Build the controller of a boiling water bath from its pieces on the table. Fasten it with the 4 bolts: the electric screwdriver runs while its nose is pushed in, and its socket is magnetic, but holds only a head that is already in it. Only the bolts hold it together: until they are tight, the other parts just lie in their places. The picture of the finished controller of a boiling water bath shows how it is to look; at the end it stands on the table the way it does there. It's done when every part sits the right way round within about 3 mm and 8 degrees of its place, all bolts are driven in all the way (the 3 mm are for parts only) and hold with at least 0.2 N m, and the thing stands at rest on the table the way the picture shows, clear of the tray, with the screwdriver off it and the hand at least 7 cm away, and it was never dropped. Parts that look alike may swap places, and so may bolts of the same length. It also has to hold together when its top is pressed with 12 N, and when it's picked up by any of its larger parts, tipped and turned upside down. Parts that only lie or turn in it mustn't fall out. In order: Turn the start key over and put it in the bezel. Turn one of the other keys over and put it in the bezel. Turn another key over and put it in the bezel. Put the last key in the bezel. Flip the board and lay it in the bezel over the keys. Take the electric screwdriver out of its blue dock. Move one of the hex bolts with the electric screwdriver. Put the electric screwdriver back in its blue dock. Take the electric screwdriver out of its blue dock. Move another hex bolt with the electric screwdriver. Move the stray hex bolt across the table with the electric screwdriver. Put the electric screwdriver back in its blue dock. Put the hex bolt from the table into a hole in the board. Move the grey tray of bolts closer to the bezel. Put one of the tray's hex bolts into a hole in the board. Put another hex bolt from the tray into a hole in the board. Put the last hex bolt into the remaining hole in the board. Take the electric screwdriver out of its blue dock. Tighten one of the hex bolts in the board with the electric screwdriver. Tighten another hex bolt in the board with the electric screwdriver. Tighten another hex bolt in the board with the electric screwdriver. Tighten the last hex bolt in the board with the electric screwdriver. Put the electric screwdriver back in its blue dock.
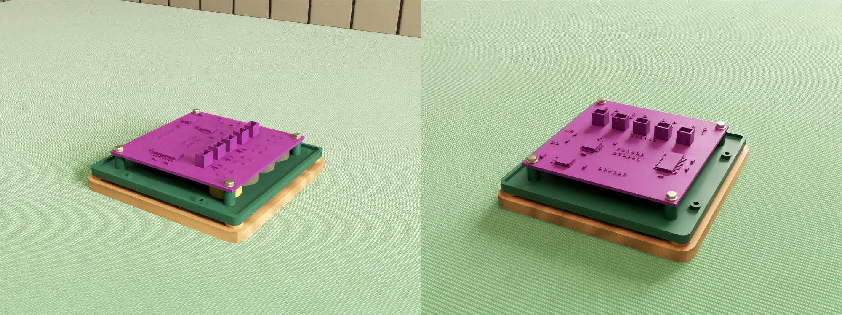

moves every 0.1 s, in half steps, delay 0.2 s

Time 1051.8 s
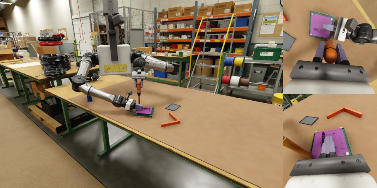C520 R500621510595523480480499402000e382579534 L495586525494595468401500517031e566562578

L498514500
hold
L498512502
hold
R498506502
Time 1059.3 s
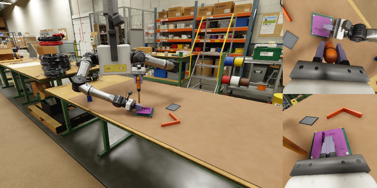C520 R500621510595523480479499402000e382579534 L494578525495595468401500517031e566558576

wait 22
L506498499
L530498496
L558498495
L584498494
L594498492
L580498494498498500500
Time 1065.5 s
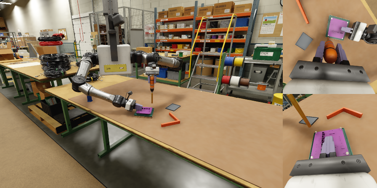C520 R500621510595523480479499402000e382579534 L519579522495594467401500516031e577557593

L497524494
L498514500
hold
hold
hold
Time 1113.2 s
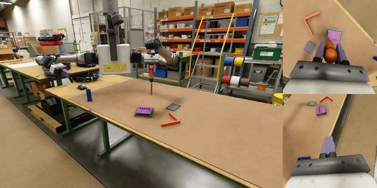C520 R371558517583549475472499404000e287539601 L511554500492595468403500525031e562548566

B500500430
B500500431
B500500434
B500500442
B500500453
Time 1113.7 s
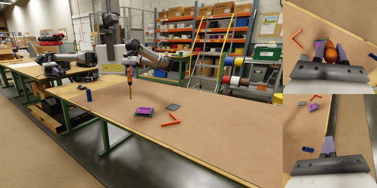C520 R342558538574549455448499414000e283539641 L473554486484595472413500549031e539548536

B500500467
B500500482
hold
hold
hold
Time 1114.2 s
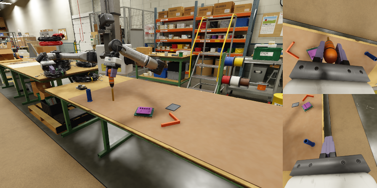C520 R329558552568549445437499422000e284539657 L453554482481595474420500560031e527548525

hold
hold
hold
hold
hold
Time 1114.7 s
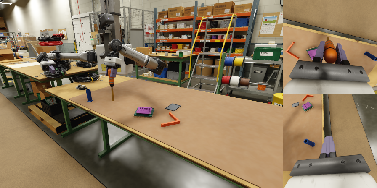C520 R329558551568549446438500422000e284539657 L453554482481595474420500560031e528548525

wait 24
L493498509500502500500
L477500529500510500500
L460502551500518500500
L447502573500524500500e483496492
L436502585500526500500e481482490
L432502587500528500500
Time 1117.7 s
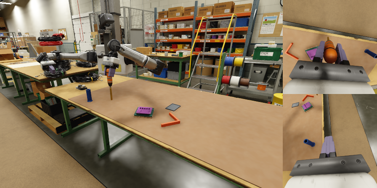C520 R329558551568549446438500422000e284539657 L447554490478594476426500567031e525548524

L432500587500530500500
L432502587502530500500
L432502587502528500500
L432502587500528502500
L432502587500530502500
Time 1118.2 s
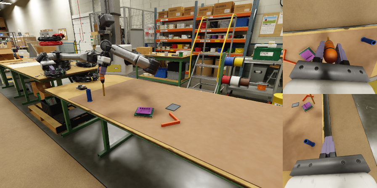C520 R329558551568549446438499422000e284539657 L429555514473595482446500584031e513547520

L434502587500530500500
L434502587500528500500
L434502589500528500500
L434502589500528500500
L434504589500528500500
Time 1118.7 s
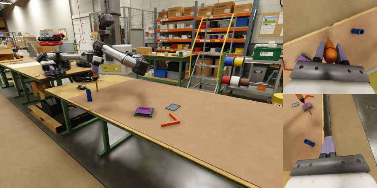C520 R329558551568549446438500422000e284540657 L410556538469595490471500596031e492546516

L436504589502528500500
L436502589502530502500
L436502587500530502500
L434502585500528500500
L439500578500526500500
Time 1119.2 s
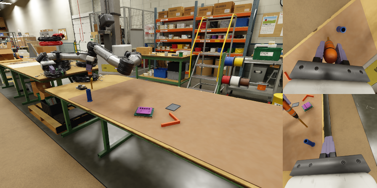C520 R329558551568549446438500422000e284540657 L390558565467594500501500600031e466545519

L453500560500520500500
L471500540500512502500
L488500518500506502500
hold
L500498498
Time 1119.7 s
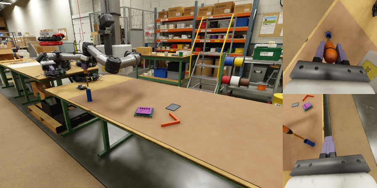C520 R329558551568549446438500422000e284540657 L380558579467594505517500599031e450543524

hold
hold
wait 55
L500506500
L500518500
L502532500
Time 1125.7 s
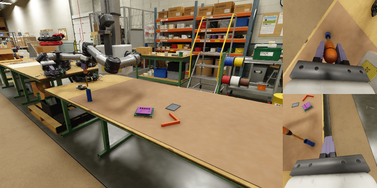C520 R329558551568549446438500422000e284540657 L379558579467594505517500599031e450544524

L502540500
L502550500
L500560500
L500566500
L500566500
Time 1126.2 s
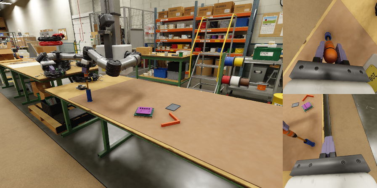C520 R329558551568549446438500422000e284540657 L380569579467594505517500599031e452552524

L500566500
L500562502
L502546500
L502528500
L502516500
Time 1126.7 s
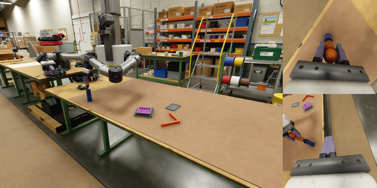C520 R329558551568549446438500422000e284540657 L380587579467594505517500599031e455562524

L500510500
hold
L500502500
L500500500
hold
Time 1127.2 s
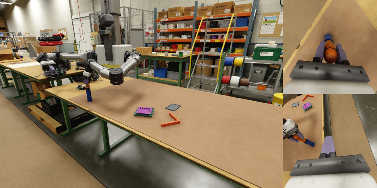C520 R329558551568549446438499422000e284540657 L380591579467594505517500599031e455564524

hold
hold
hold
L500500500500500498521
hold
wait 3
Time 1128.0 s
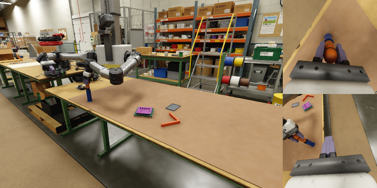C520 R329558551568549446438499422000e284540657 L379591579468595505517500599031e455564524

hold
hold
hold
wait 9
L504488500500500500505
L508470499
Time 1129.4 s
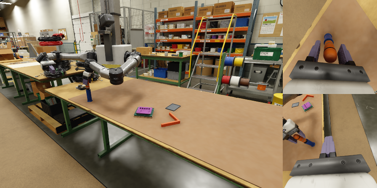C520 R329558551568549446438499422000e284540657 L380591579468595505517500599052e455564524

L512448497500500500506
L518430498
L518428498500500500517
L512436499
L506450499502500500519
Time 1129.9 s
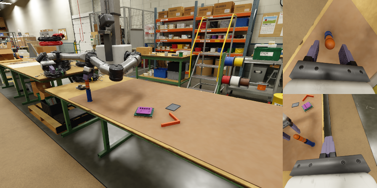C520 R329558551568549446438499422000e284540657 L383577578468595505517501599067e456554522

L502464500
L500478500500500500516
L500486500
L500492500
L500496500
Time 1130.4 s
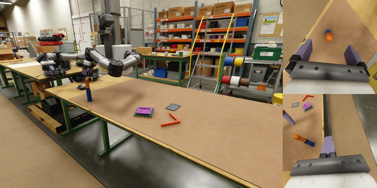C520 R329558551568549446438500422000e284540657 L384567578468595505517500599094e456549522

hold
hold
hold
hold
hold
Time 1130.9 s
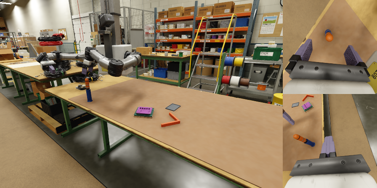C520 R329558551568549446438499422000e284540657 L384567578468595505517500599094e455548522

hold
hold
hold
hold
hold
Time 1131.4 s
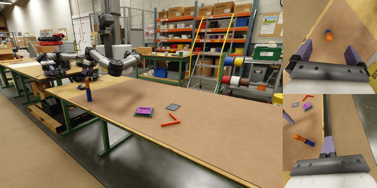C520 R329558551568549446438499422000e284540657 L384567578468595505517500599094e455548522

done
